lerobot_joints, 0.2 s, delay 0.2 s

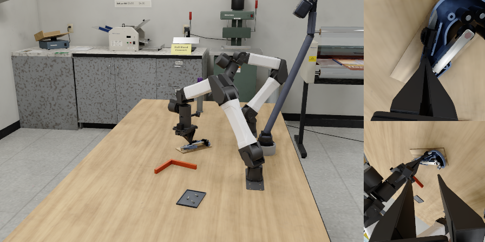R joints 21 -40 118 67 73 -96, 267 -210 215, 41 48 -78, -71 -38 -60, 37. L joints 40 34 80 66 89 101, 357 -9 36, -1 -2 -100, -87 49 0, 0. Camera 153 1757 693, 13 -95 -30, -99 -14 0
{"right_j1.pos": 21.3, "right_j2.pos": -40.0, "right_j3.pos": 118.1, "right_j4.pos": 66.6, "right_j5.pos": 72.8, "right_j6.pos": -95.6, "right_grip.pos": 49, "left_j1.pos": 40.0, "left_j2.pos": 34.3, "left_j3.pos": 79.5, "left_j4.pos": 66.0, "left_j5.pos": 89.0, "left_j6.pos": 100.8, "left_grip.pos": 0}

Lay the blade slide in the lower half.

{"right_j1.pos": 21.3, "right_j2.pos": -40.0, "right_j3.pos": 118.1, "right_j4.pos": 66.6, "right_j5.pos": 72.8, "right_j6.pos": -95.6, "right_grip.pos": 49, "left_j1.pos": 40.0, "left_j2.pos": 34.3, "left_j3.pos": 79.5, "left_j4.pos": 66.2, "left_j5.pos": 89.2, "left_j6.pos": 100.8, "left_grip.pos": 20}
